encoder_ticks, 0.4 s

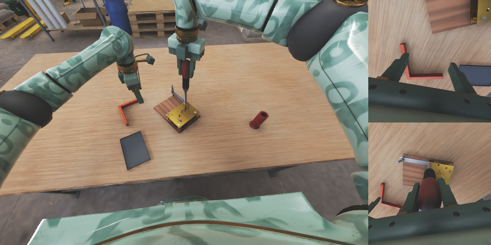R joints 111 10 -96 65 -115 109 49, 594 -51 211, 0 1 -100, -50 -87 -1, 35. L joints 84 24 -68 75 113 -123 11, 594 156 117, 0 0 -100, -98 -20 1, 80. Torso joints 250. Base. Camera 174 -6 510, 54 -5 -84, -9 -100 0
3309,2166,955,2788,741,3287,2607,35,3004,2322,1271,2902,3339,647,2170,80,250,0,0,2048

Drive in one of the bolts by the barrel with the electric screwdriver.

3305,2167,947,2789,751,3270,2614,25,3002,2321,1272,2899,3337,649,2167,80,251,0,0,2048
